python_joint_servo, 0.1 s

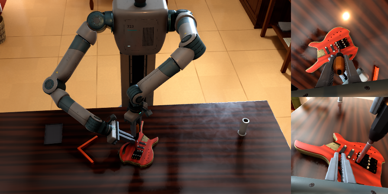R joints 42 39 -61 93 -80 53 -62, 571 -59 41, -1 81 -59, 100 1 0, 8. L joints 108 0 -126 81 -63 60 118, 627 -56 180, 0 1 -100, 77 -64 0, 27. Torso joints 726. Base. Camera 1805 -134 1547, -72 7 -69, 8 100 3
right.servo_j([0.731, 0.681, -1.059, 1.627, -1.392, 0.930, -1.089])
right.gripper.move(0.008)
left.servo_j([1.890, -0.006, -2.196, 1.416, -1.107, 1.051, 2.063])
left.gripper.move(0.027)
torso.move(0.726)
base.move(0.000, 0.000, 0.000)

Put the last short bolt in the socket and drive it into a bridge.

right.servo_j([0.732, 0.681, -1.061, 1.626, -1.395, 0.932, -1.087])
right.gripper.move(0.009)
left.servo_j([1.889, -0.006, -2.197, 1.416, -1.108, 1.049, 2.064])
left.gripper.move(0.000)
